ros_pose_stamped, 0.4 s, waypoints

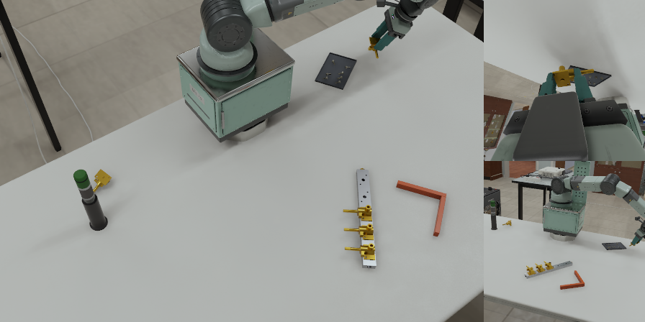R 47 523 81, -32 -29 -90, 84 -53 -13, 38. Camera 962 -648 1276, -50 35 -79, 57 82 0
pose: {position: {x: 0.0474, y: 0.5227, z: 0.0814}, orientation: {x: 0.848, y: 0.480, z: -0.219, w: 0.049}}
gripper: {position: 0.0377}

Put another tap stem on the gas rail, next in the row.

pose: {position: {x: 0.0841, y: 0.4843, z: 0.0883}, orientation: {x: 0.928, y: 0.289, z: -0.163, w: 0.170}}
gripper: {position: 0.0277}
